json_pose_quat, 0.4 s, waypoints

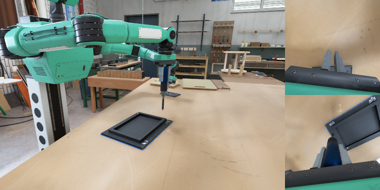R 633 127 234, 0 0 -100, -42 -91 0, 34. L 497 551 62, -23 -23 -95, -91 40 12, 10. Base. Camera 913 -687 391, -43 86 -28, 90 44 0
{"right": {"position": [0.633, 0.127, 0.234], "rotation": [0.002, 0.976, -0.216, -0.002], "gripper": 0.034}, "left": {"position": [0.497, 0.551, 0.062], "rotation": [0.159, 0.547, -0.821, 0.032], "gripper": 0.010}, "base": [0.000, 0.000, 0.000]}

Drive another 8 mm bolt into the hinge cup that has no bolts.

{"right": {"position": [0.669, 0.116, 0.219], "rotation": [-0.001, 0.976, -0.216, -0.002], "gripper": 0.000}, "left": {"position": [0.516, 0.637, 0.056], "rotation": [0.013, 0.596, -0.803, -0.002]}, "base": [0.000, 0.000, -0.001]}
